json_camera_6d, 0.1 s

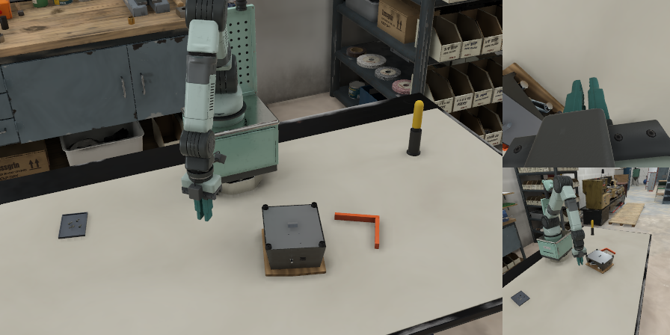R -125 125 1750, 4 84 54, -92 -18 34, 11. Camera 1198, -3 -84 -54
{"arm": {"position": [-0.125, 0.125, 1.750], "rotation": [-0.385, 0.514, -0.767, -0.922, -0.177, 0.344], "gripper": 0.011}}

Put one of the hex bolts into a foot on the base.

{"arm": {"position": [-0.181, 0.129, 1.753], "rotation": [-0.343, 0.522, -0.781, -0.938, -0.154, 0.309], "gripper": 0.010}}
